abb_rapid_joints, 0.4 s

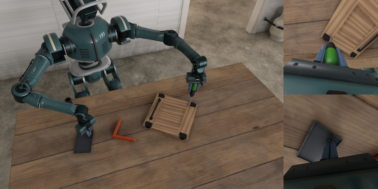R joints 80 46 -103 100 -101 71 -146, 447 -213 775, 0 0 -100, -39 92 0, 2. L joints 84 52 -78 59 -96 93 -24, 558 444 922, 1 -1 -100, -50 -86 0, 32. Torso joints 355. Base. Camera 1191 -274 1847, -59 33 -73, 49 87 0
T_ROB_R: MoveAbsJ [79.9,45.6,-103.5,99.6,-101.2,70.7,-146.2], vmax, fine, tool0;
T_ROB_R: g_MoveTo 1.9;
T_ROB_L: MoveAbsJ [83.9,51.7,-78.4,58.7,-96.5,93.1,-23.7], vmax, fine, tool0;
T_ROB_L: g_MoveTo 31.8;
Set_torso [354.6];
Set_base [0.0,0.0,0.0];

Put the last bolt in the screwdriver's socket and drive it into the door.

T_ROB_R: MoveAbsJ [79.8,45.6,-103.5,99.4,-101.1,70.7,-146.3], vmax, fine, tool0;
T_ROB_R: g_MoveTo 0.1;
T_ROB_L: MoveAbsJ [84.0,51.9,-78.4,59.2,-96.5,93.2,-22.3], vmax, fine, tool0;
T_ROB_L: g_MoveTo 0.2;
Set_base [0.0,0.1,0.0];
